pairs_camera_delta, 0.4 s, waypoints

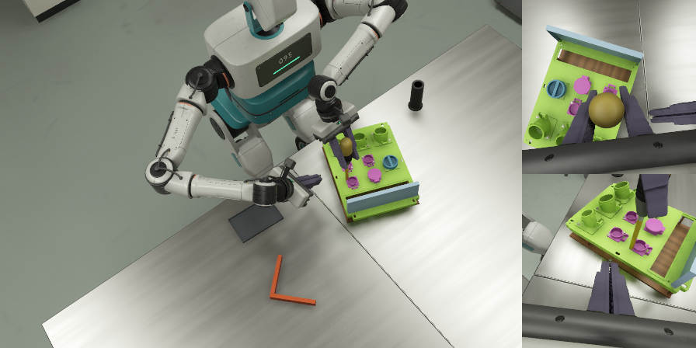R 165 17 1814, 60 -13 79, 67 63 -40, 2. L 255 -41 1751, 36 71 60, -77 59 -23, 35. Base. Camera 1663, -14 -52 -85

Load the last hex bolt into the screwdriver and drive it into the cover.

R: position x=+0 y=+0 z=+0 grip=-2 | L: position x=+0 y=-4 z=-4 rotation rx=-0.3 ry=-1.0 rz=-1.7 grip=-11 | base forward=+0 left=+0 turn_left=+0.0
